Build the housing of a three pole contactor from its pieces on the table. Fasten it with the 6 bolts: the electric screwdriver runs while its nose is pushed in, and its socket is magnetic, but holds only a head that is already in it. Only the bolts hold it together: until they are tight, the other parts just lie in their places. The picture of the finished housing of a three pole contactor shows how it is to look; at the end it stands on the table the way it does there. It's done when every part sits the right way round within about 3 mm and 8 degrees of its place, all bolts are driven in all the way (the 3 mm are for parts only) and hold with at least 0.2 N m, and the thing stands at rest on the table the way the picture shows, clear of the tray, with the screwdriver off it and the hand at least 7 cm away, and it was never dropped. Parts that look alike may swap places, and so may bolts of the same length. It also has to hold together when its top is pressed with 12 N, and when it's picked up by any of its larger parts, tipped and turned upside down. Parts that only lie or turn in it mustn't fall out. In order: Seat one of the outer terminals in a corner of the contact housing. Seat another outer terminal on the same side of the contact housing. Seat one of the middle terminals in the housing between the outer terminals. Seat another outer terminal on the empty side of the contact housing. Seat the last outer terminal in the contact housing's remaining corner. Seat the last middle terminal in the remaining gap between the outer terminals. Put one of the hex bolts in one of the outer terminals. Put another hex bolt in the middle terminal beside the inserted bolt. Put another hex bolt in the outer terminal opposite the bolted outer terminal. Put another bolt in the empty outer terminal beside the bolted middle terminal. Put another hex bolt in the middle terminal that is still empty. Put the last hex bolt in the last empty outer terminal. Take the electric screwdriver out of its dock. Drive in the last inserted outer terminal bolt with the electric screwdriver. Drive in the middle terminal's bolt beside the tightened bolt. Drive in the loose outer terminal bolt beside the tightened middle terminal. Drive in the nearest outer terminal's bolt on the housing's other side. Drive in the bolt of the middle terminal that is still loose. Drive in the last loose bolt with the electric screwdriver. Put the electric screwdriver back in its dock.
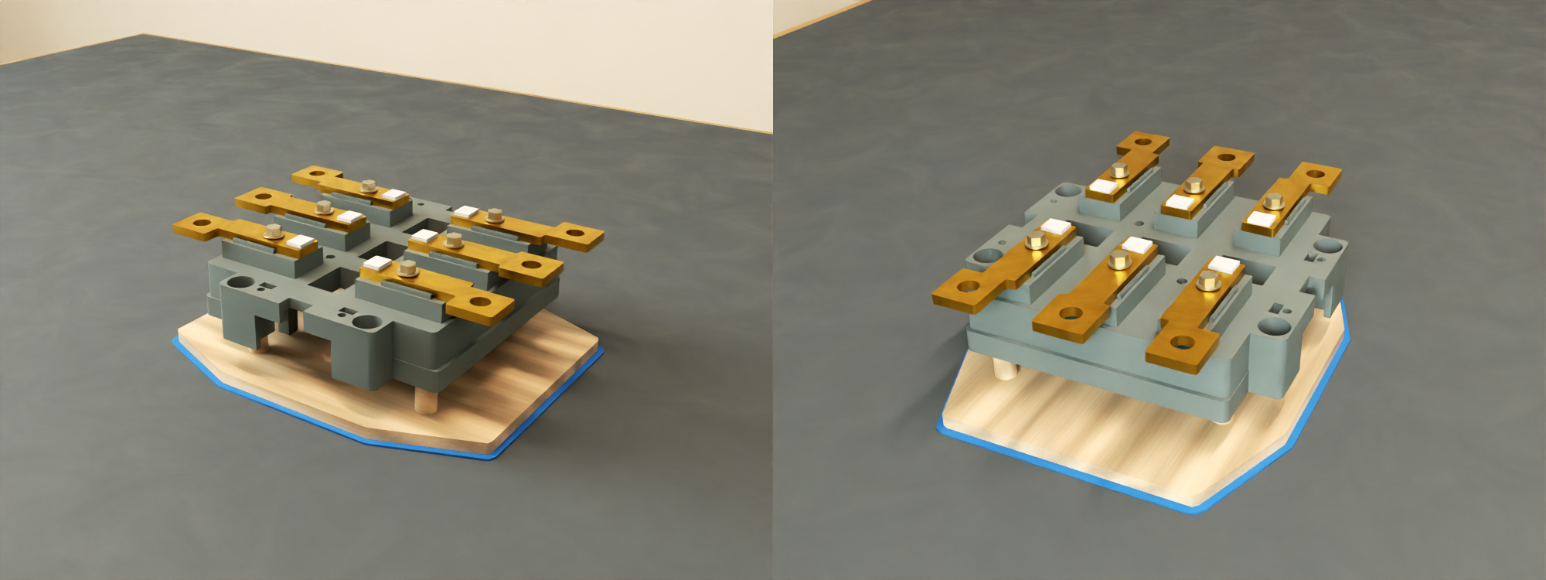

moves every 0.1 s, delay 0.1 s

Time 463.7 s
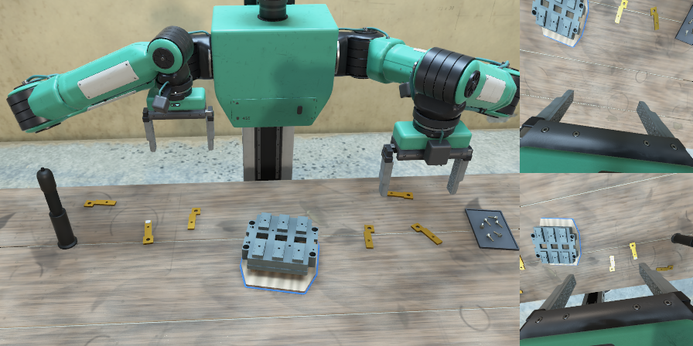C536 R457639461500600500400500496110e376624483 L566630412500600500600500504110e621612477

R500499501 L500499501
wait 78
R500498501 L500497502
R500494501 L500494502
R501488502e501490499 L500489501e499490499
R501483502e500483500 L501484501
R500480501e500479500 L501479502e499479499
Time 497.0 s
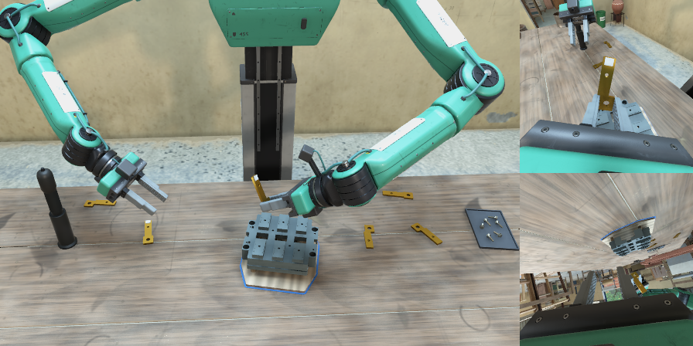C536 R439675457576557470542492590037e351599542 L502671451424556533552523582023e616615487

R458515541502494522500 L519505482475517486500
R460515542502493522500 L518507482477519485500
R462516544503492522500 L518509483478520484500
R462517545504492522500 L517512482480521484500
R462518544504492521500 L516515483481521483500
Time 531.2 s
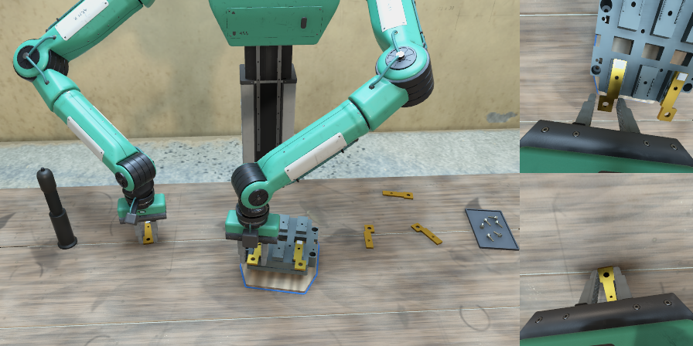C536 R426715470499600500402499482025e365618525 L494699436500600500599500485036e570599467

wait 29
R502495501 L501495501
R503489502 L501489502
R506479500 L505481503500495500500
R511470498500501500500 L511474506500489500500
R517465494500503500500 L519472508500479500500
R522467491500504500500 L524475512500471500500
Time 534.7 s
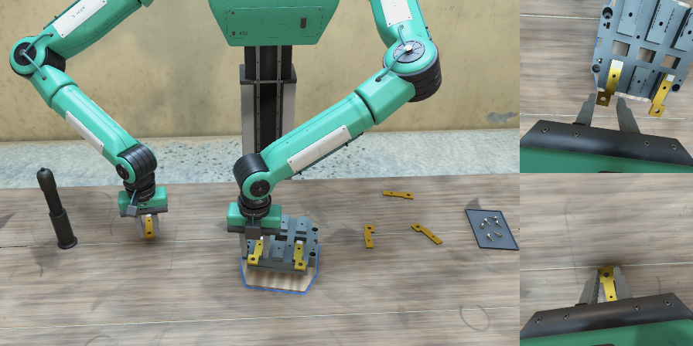C536 R428708469499600500402499483025e364616525 L496692437500600500600500493036e574595466

R525469488500504500500 L527481515500465500500
R528472488500504500500 L529485518500463500500
R530475487500504500500 L531490518500463500500
R534478486500504500500 L532494516501463500500
R536480486500504500500 L534498516501462500500
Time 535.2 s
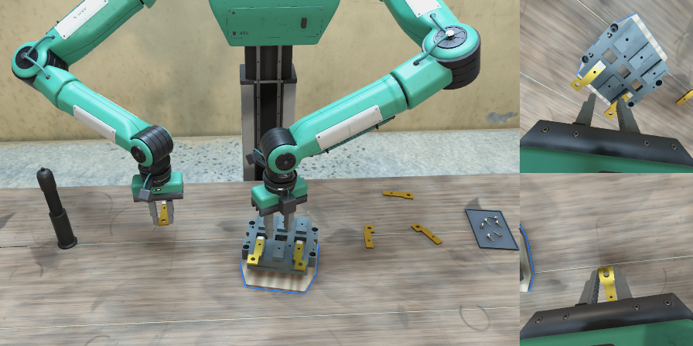C536 R441693463500600500401500490025e368617517 L510683444500600500586500551036e592589466

R536481487500504500500 L535500517500462500500
R536482487500504500500 L535502517500462500500
R537484487500504500500 L534504517500462500500e531504514
R537486486500504500500 L534506517501463499500
R536488486500504500500 L533507518500463499500
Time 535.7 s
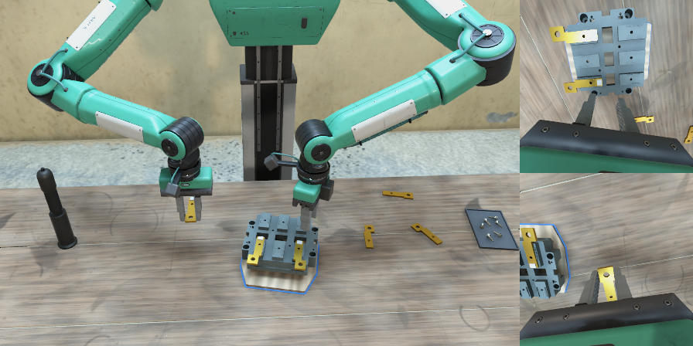C536 R458684456500600500400500497025e381623504 L526683451500600500541500591036e610591473

R536490485500504500500 L532508517500463500500
R538491483499504500500 L532509515500462500500
R538493482499504500500 L531511515500462500500
R537496483500504500500 L529513516500462500500
R536499484500504499500 L528514516500463500500e522510522
